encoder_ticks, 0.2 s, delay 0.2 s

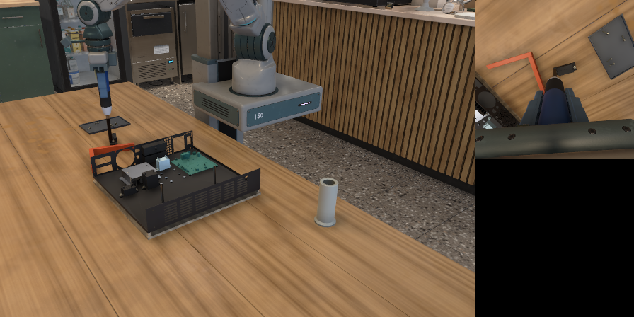R joints 62 40 -60 109 42 56 -24, -72 -457 934, 0 0 -100, -89 46 0, 32. Torso joints 500. Base. Camera 1146 -868 1304, -72 54 -43, 59 80 0
2754,2503,1370,3288,2523,2687,1778,32,500,0,0,2048

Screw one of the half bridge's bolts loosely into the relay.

2756,2503,1373,3294,2526,2680,1773,0,501,0,0,2048
